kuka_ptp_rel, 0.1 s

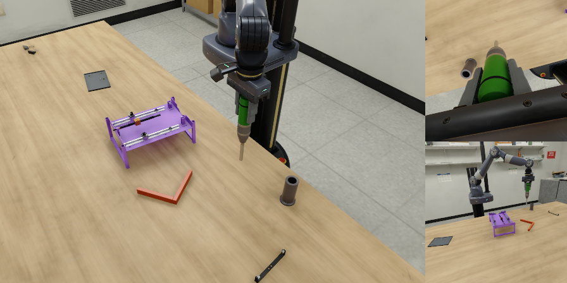R joints -52 52 54 0 73 53, 423 460 284, 0 -1 -100, -3 -100 1, 36. Torso joints 590. Base. Camera 935 978 842, -46 -58 -67, -79 61 1

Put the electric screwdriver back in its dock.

PTP_REL {A1 -2.05, A2 1.85, A3 -3.22, A4 -0.01, A5 1.38, A6 2.05}
GRIP(0.0)
